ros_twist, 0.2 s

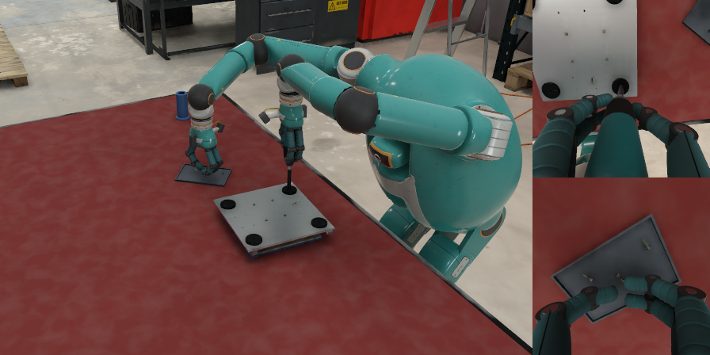R 515 -361 21, 0 0 -100, -40 92 0, 7, tips 0 -12 129, 12 11 131, -12 11 131. L 366 -132 157, -1 1 -100, -18 -98 -1, 22, tips 0 20 145, 12 -18 146, -12 -20 146. Base. Camera 1090 1040 913, -42 -75 -52, -88 48 2

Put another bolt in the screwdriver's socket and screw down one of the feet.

right_twist: {linear: {x: 0.000, y: 0.000, z: 0.000}, angular: {x: 0.00, y: 0.00, z: 0.00}}
right_gripper: {position: 0.006}
right_thumb: {thumb_x: 0.000, thumb_y: 0.000, thumb_z: 0.000}
right_index: {index_x: 0.000, index_y: 0.000, index_z: 0.000}
right_middle: {middle_x: 0.000, middle_y: 0.000, middle_z: 0.000}
left_twist: {linear: {x: -0.009, y: 0.009, z: 0.002}, angular: {x: 0.00, y: 0.00, z: 0.00}}
left_gripper: {position: 0.007}
left_thumb: {thumb_x: 0.000, thumb_y: 0.000, thumb_z: 0.000}
left_index: {index_x: 0.000, index_y: 0.000, index_z: 0.000}
left_middle: {middle_x: 0.000, middle_y: 0.000, middle_z: 0.000}
cmd_vel: {linear: {x: 0.000, y: 0.000}, angular: {z: 0.00}}
